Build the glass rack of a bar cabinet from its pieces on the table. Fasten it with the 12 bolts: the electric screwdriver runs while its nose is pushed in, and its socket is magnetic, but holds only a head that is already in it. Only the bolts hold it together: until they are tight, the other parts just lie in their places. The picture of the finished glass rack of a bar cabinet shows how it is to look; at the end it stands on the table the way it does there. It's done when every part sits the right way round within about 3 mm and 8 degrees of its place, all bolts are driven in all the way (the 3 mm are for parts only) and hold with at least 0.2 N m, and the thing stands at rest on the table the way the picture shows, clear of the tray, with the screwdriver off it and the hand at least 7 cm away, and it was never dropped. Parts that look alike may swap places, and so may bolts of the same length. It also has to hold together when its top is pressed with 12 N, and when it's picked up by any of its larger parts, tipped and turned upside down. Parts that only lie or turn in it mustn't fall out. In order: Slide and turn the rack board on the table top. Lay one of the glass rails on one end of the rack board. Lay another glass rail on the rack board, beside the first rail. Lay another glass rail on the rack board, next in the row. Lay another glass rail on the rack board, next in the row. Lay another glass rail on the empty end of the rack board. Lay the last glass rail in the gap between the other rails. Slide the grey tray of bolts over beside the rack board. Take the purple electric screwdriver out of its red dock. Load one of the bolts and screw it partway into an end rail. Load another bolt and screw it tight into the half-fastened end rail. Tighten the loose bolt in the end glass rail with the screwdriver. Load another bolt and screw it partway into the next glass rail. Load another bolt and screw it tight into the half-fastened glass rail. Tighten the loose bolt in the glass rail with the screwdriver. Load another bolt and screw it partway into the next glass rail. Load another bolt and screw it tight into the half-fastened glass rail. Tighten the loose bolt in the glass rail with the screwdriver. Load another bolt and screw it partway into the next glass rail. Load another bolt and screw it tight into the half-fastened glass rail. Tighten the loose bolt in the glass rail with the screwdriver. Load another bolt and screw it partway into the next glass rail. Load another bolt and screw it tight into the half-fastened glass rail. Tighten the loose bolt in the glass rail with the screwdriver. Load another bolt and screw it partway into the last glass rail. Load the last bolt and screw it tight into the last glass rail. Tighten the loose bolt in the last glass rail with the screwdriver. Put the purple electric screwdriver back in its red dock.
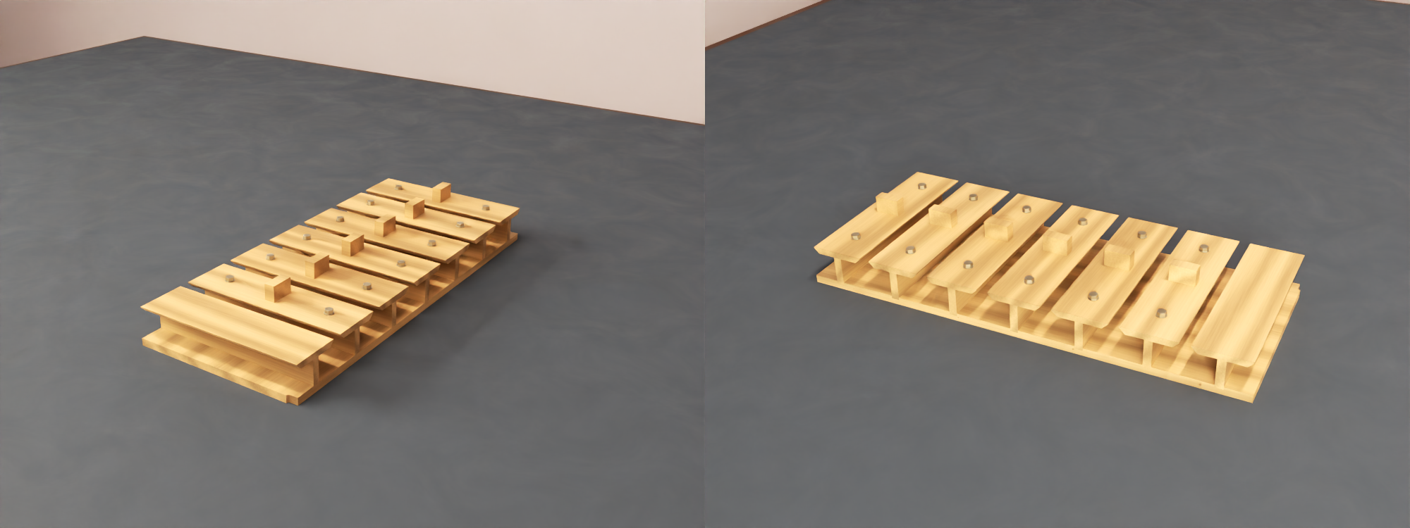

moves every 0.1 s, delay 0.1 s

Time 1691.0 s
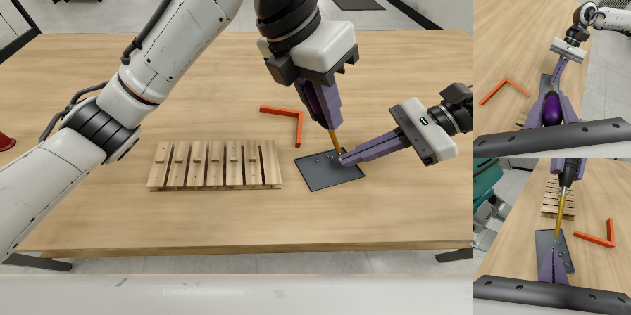C555 R563599312433574499500502600002e634541242 L541564314553585500545471416031e447555299

hold
hold
hold
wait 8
L500499500
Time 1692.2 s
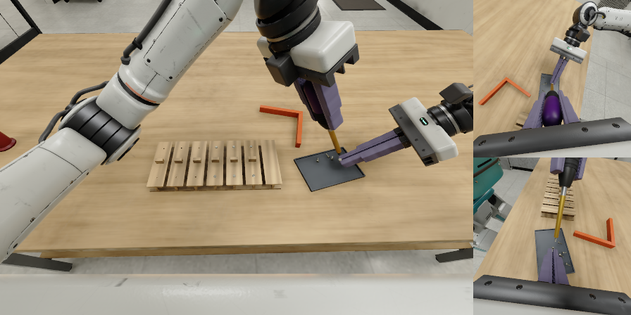C555 R563599312433574499500502600002e634541242 L541564314553585500545471416031e447555299

L499497500
L497495500
L491491500
L484488500e487493503
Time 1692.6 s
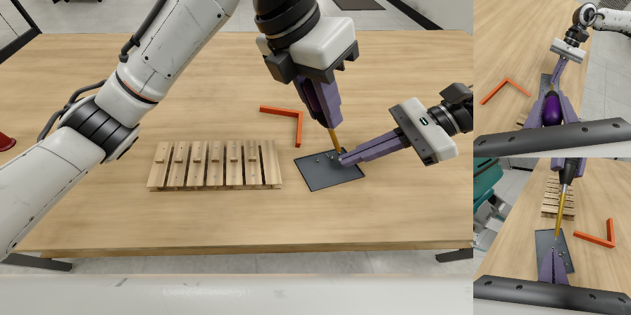C555 R563599312433574499500502600002e634541242 L540562314553585500545471416031e447554299

L474484499e475488505
L465482499e466485504
R499499501499502499500 L457482499e460485502
R498500501497506499500 L453484499e456486499
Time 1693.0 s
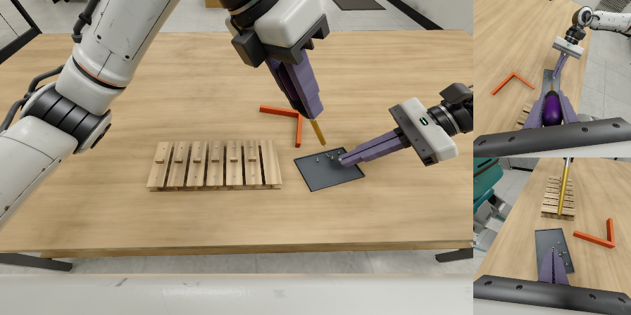C555 R563600312433574499501502600002e634542242 L528556314554584500545471416031e437550301

R496501501495513498500 L451488498500503503500e456484497
R494500502492520497500e502494493 L451491496501506506500e457475494
R491500502489526497500 L452496492503510511500e462466493
R490500502487530496500e501493495 L452501489504515516500e468459492
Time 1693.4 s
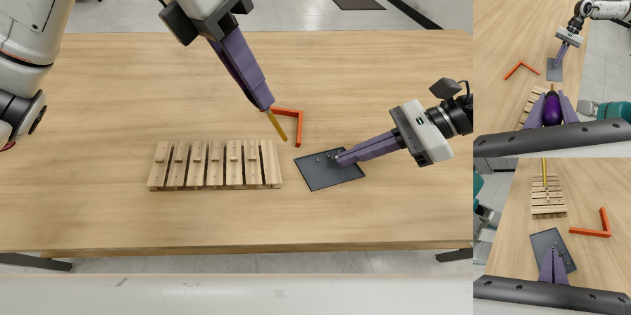C555 R560599313438578508530513595002e635540240 L504551312546589498540477411031e414537299

R491501502486532496500 L452505486505519521500e478456491
R492500503486533496500 L452505484507522524500e485454490
R491502501486534496500e498500509 L457507485507521523500e490461490
R491500501486534495500 L463504489505519519500e492465490
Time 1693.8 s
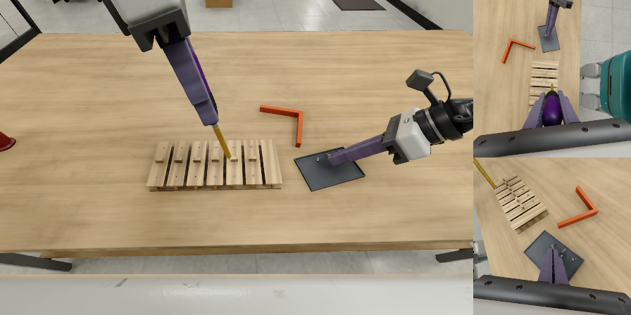C555 R556599314448584518567526570002e634539240 L486553306517598498519494402031e407523296

R491500501486533495500 L472503493503514514500e495475492
R492502500485533496500 L483502496503508509500
R492502500485534496500 L492500498502504505500e500492497
R491500499486534495500
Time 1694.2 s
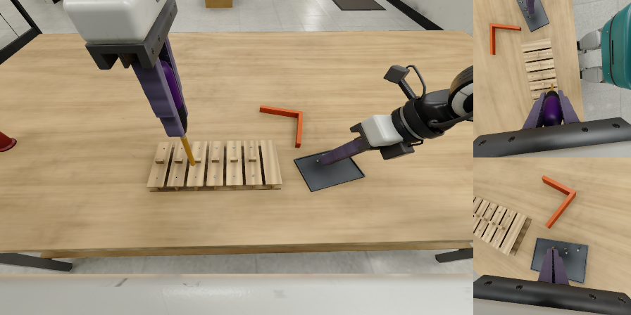C555 R552600314464591521592531523002e632540248 L475555303499600501501502400031e405514292

R491500499486533495500 L500499500
R491501499486533496500
R491501498486534496500
R491501498486534495500
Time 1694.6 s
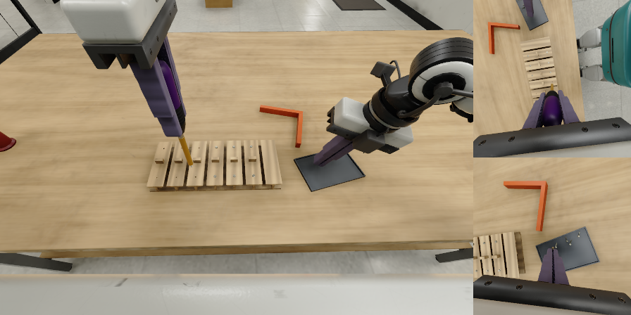C555 R547600314480597514592523469002e625542263 L475555303498600502501502400031e405512292

R490501497486532495500
R490501496487530496500e480498525
R492502497490524497500
R494505499493518498500
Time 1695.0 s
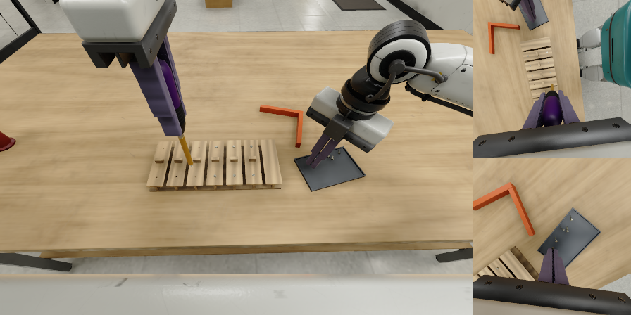C555 R543600313491600500566506425002e615542278 L475555303498600502501502400031e405512292

R496507499495511499500
R499507499498505499500
R500506500
R500504500
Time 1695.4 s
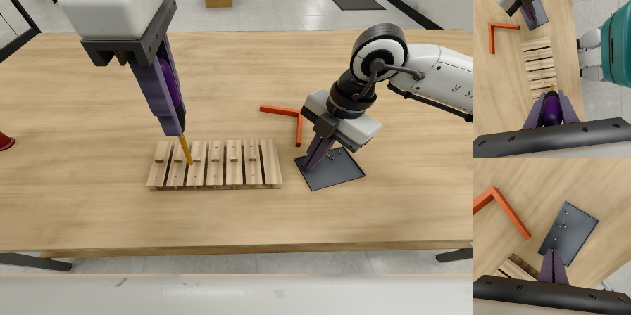C555 R542603313493600496558501418002e613543280 L475555303498600502501502400031e405512292

R500502500
hold
hold
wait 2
R500500500500500500515
